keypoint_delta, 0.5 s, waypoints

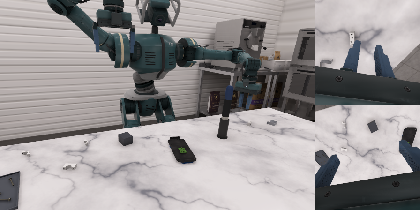R -151 13 669, 0 100 0, 91 0 41, 110. L 458 271 879, -1 100 0, -66 0 75, 26. Base. Camera 373, 1 31 95, 100 -4 0

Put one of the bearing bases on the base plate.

R500500500500500500500500500 L543541485494501495506501507 B500500500
